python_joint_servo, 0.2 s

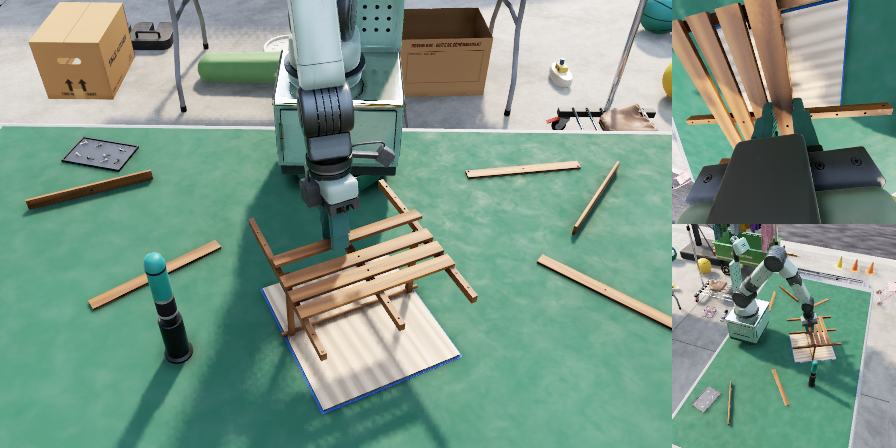R joints 9 30 14 124 -10 19 75, 421 2 189, 14 7 -99, -88 -44 -15, 23. Camera 1165 22 910, -73 -2 -68, -2 100 0
arm.servo_j([0.162, 0.520, 0.247, 2.162, -0.181, 0.339, 1.317])
arm.gripper.move(0.023)

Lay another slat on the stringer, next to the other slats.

arm.servo_j([0.156, 0.524, 0.240, 2.163, -0.180, 0.332, 1.326])
arm.gripper.move(0.000)
